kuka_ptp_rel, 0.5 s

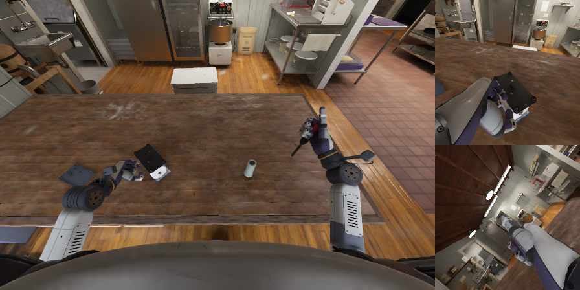R joints -8 18 22 112 109 -37 13, 513 -293 333, 44 87 21, 87 -48 16, 0, tips 68 94 80, 22 40 75, 5 33 60, -12 30 58, -27 40 69. L joints -28 27 19 126 39 -50 47, 426 328 130, 35 -53 -77, -84 -54 -1, 11, tips 17 -28 106, 18 -66 108, 6 -44 74, -10 -41 66, -21 -39 59. Torso joints 752. Base. Head 0 52. Camera 125 0 697, 61 0 -79, 0 -100 0

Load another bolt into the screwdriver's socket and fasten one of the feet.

R: PTP_REL {A1 -0.03, A2 0.02, A3 -0.18, A4 0.21, A5 -0.24, A6 0.21, A7 0.14}
L: PTP_REL {A1 -0.04, A2 0.19, A3 0.10, A4 -0.31, A5 0.68, A6 0.25, A7 -0.14}
L: GRIP(11.3)
SET_base({forward 0.1, left 43.6, turn_left 0.00})
